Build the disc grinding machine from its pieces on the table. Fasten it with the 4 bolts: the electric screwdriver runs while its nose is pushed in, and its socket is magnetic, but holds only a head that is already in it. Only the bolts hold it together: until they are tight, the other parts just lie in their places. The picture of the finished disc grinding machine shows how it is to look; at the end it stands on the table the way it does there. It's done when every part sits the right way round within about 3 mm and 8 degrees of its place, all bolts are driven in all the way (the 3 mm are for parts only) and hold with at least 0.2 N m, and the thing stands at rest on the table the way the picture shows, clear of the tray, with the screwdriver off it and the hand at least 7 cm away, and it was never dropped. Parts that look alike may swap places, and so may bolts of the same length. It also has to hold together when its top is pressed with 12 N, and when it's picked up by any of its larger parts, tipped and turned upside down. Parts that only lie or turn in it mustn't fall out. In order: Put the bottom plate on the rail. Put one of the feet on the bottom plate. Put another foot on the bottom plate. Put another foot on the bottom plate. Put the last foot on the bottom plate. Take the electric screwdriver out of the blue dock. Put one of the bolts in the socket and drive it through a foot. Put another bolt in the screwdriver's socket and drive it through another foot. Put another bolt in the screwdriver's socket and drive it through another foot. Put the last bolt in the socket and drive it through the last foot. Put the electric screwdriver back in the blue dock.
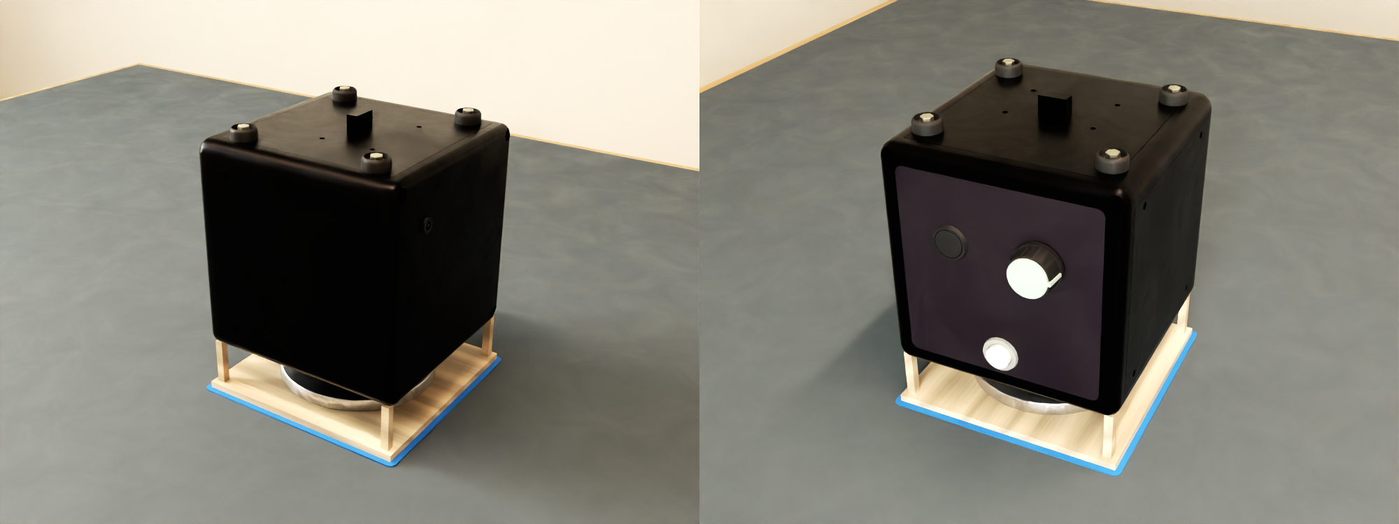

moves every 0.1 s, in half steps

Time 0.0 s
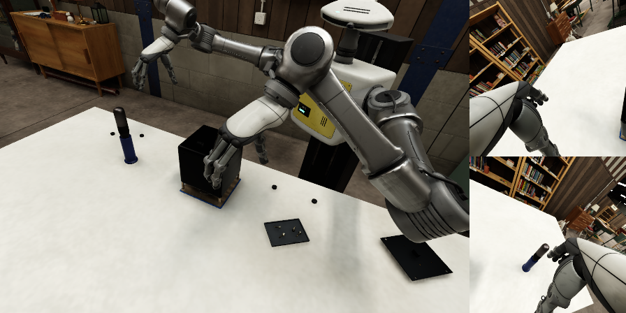C538 R440581445500600500415500448104t509490633i525612635m507613635r489613631e471563539 L508577340500600500586500552104t509510633i525388635m507387635r489387631e594577318

R502498501 L502498501
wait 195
B500496504
B499488513
B498477524
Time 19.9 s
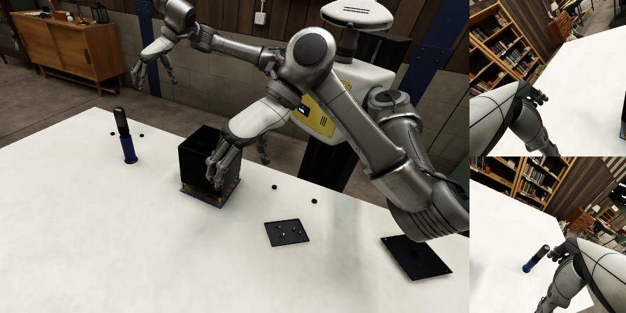C538 R440581444500600500416500446104t509490633i525612635m507613635r489613631e468563539 L509578339500600500585500553104t509510633i525388635m507387635r489387631e596577320

B498466535
B498456545
B498448553
B498442560
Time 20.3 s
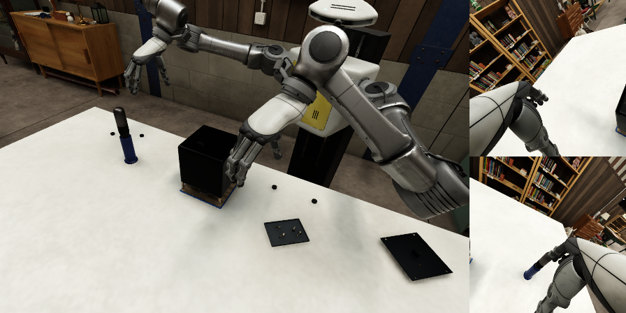C538 R436581438500600500423500436104t509490633i525612635m507613635r489613631e452563535 L518577343500600500577500564104t509510633i525388635m507387635r489387631e606577335

B498437565
B499435568
B499435568
B498437565
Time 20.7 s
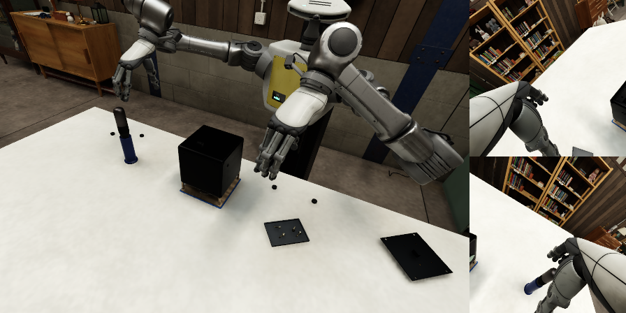C538 R431581427500600500438500422104t509490633i525612635m507613635r489613631e427563525 L531577351500600500562500578104t509510633i525388635m507387635r489387631e619578361

B498440562
B498446556
B498454548
B498463539
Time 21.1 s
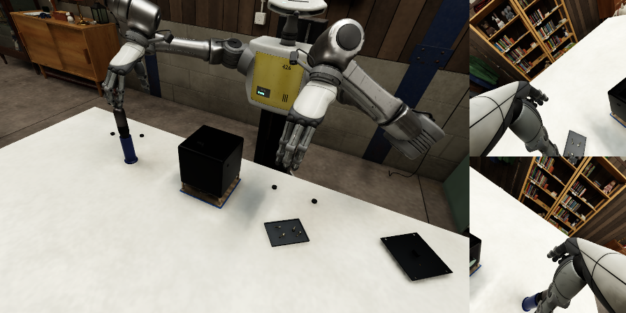C538 R429581417500600500452500412104t509490633i525612635m507613635r489613631e408563513 L540577360500600500548500588104t509510633i525388635m507387635r489387631e626578384

B499473528
B499484517
hold
hold
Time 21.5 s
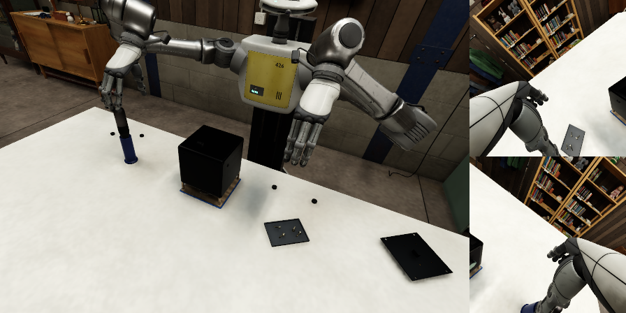C538 R428581413500600500458500409104t509490633i525612635m507613635r489613631e403563508 L543577362500600500543500590104t509510633i525388635m507387635r489387631e627578392

hold
hold
hold
hold
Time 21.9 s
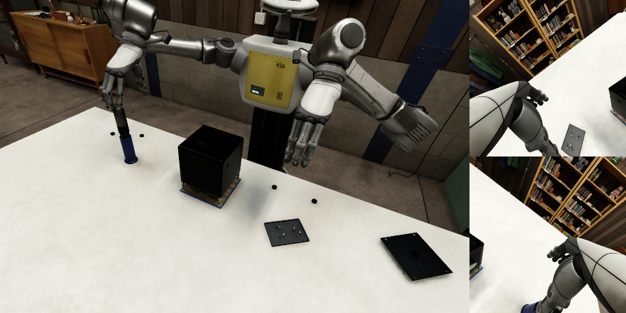C538 R429581413500600500458500409104t509490633i525612635m507613635r489613631e403563508 L543577362500600500543500590104t509510633i525388635m507387635r489387631e627577392

hold
hold
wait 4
R501492503 L501492503
R501478503e501482496 L501478503e498482499
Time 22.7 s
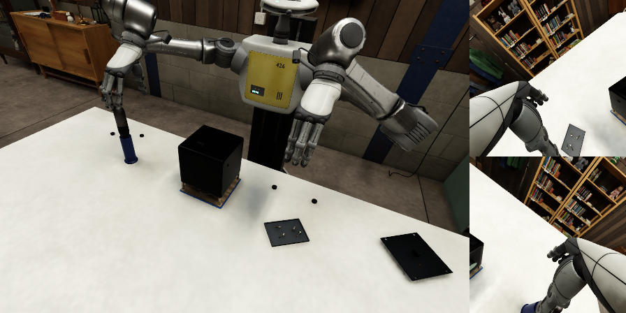C538 R429581413500600500458500409104t509490633i525612635m507613635r489613631e403563508 L543577362500600500543500590104t509510633i525388635m507387635r489387631e627577392

R501460503e501464496 L501462503e498464499
R501450503e500452496 L503450503e498452499
R501446503e500448496 L503446503e498448499
R502448501e500450496 L502448501e498450499
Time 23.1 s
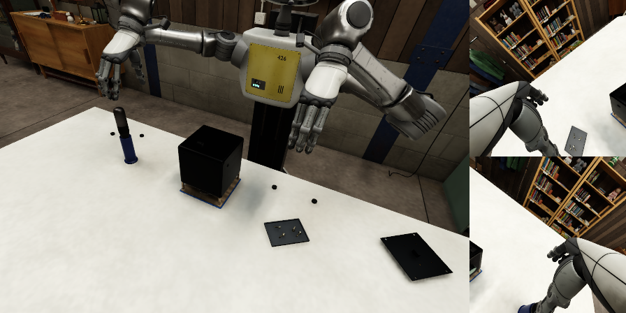C538 R429571413500600500457500409104t509490633i525612635m507613635r489613631e403553508 L543567362500600500543500590104t509510633i525388635m507387635r489387631e627567392

R502458501e500460494 L500456500
R502472501 L501470503
R501488503 L501488503
R501496503
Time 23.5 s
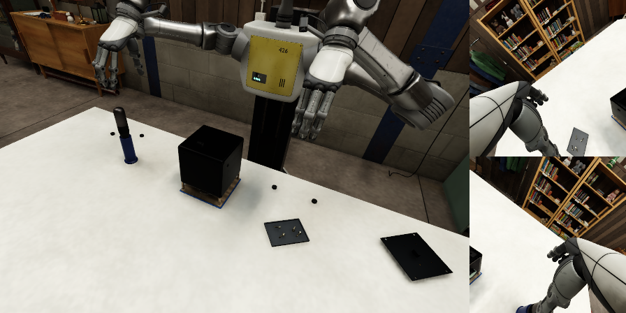C538 R429565413500600500458500409104t509490633i525612635m507613635r489613631e403547508 L543561362500600500543500590104t509510633i525388635m507387635r489387631e627561392

hold
hold
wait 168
Lm500501500
Li497500500m499516499r500509501
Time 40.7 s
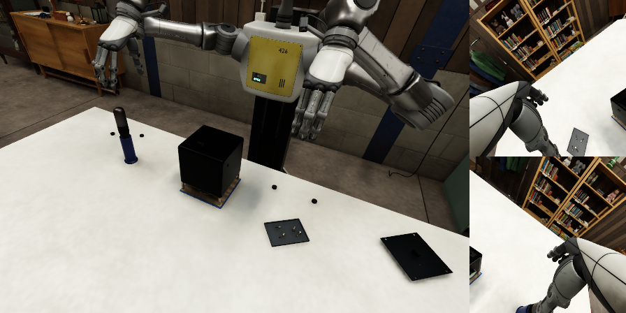C538 R429565413500600500458500409104t509490633i525612635m507613635r489613631e403547508 L543561362500600500543500590104t509510633i525388635m507388635r489387631e627561392

Li494500500m498543486r499540495
Li493500500m500558462r500566467
Li495500500m501544450r500555446
Li497500500m502520462r502525453
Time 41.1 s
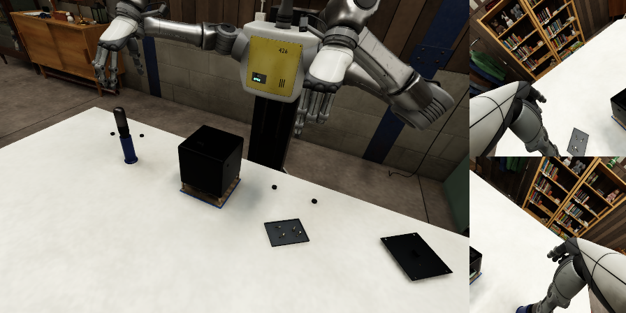C538 R429565413500600500458500409104t509490633i525612635m507613635r489613631e403547508 L543561362500600500543500590076t509510633i518388634m506448598r488453599e627561392

Lr501503474
Lm500501495
Lr500500495
hold
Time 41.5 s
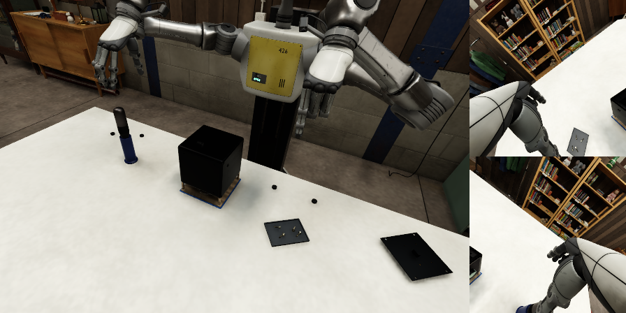C538 R429565413500600500458500409104t509490633i525612635m507613635r489613631e403547508 L543561362500600500543500590073t509510633i516389635m506453581r489456573e627561392

hold
hold
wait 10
Ri498500500m499486499r500495501
Ri495500500m498458489r499471498
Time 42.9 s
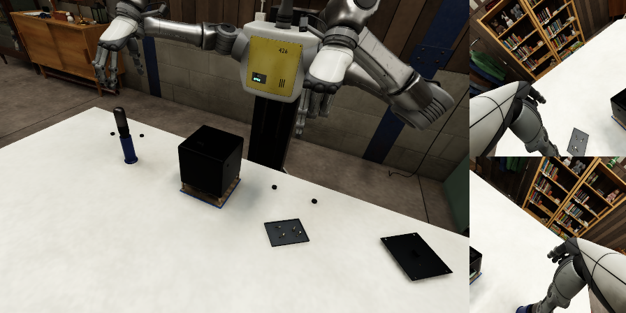C538 R429565413500600500458500409101t509490633i524612635m506603635r489609632e403547508 L543561362500600500543500590073t509510633i516389635m506453580r489457571e627561392

Ri493500500m499441463r499437474
Ri494500499m501454449r500440447
Rm502479460r506467449
Rm501495482r502493469
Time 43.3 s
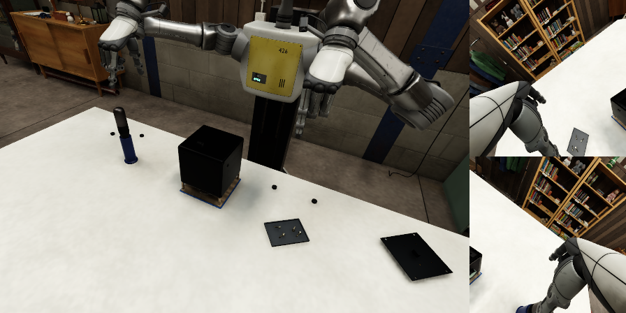C538 R429565413500600500457500409072t509490633i517608636m507547583r489543579e403547508 L543561362500600500543500590073t509510633i516389635m506453580r489457571e627561392

Rm501499495r500499492
Rm500500498r500500495
hold
hold
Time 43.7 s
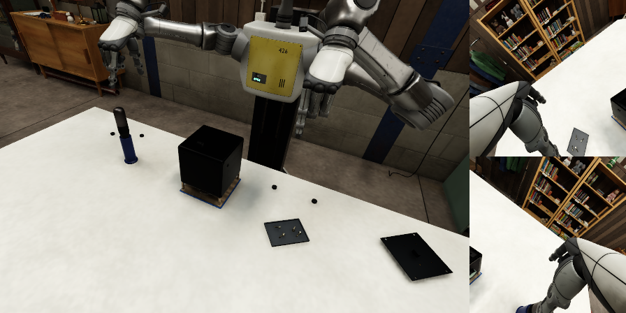C538 R429565413500600500458500409071t509490633i517608636m507547580r490543572e403547508 L543561362500600500543500590073t509510633i516389635m506453580r489457571e627561392

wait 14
R506500502499498497500t501505501i499500500 L504500501t501495501i500504501
R514502503498496495500t501509501i499496500 L511506500t501491501i500507501e513496505
R531508503498492489500t502511501i500493500e499518497 L522514498497502501500t502489500i500509500e538490512
R552516504495486479500t501510500i500491500 L536524496495504502500t502490500i500506499
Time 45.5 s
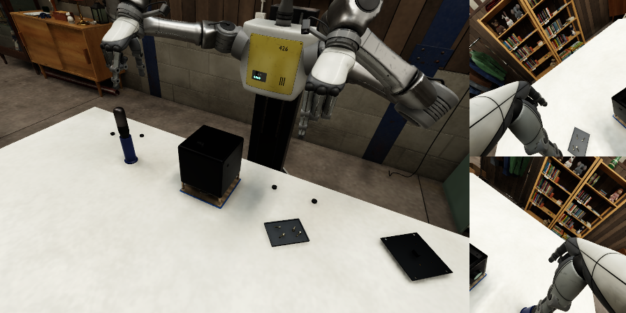C538 R432565413505600499461501408060t510499634i516603636m507547580r490543572e402548509 L545562362500600499544501590059t510501634i516398637m506453580r489457571e632559393

R566520506494482470500t501509499i500491499 L550538491492510504500t502491499
R574516508493480463500t502509495i500491495 L562544489490516505500t502490496i500504499
R581514513490478458500t502509492i500491492 L573554489485518505500t503490492i500507496
R585504519489478451500t502509490i500491490 L579558489483520506500t503490490i500510493e599550565
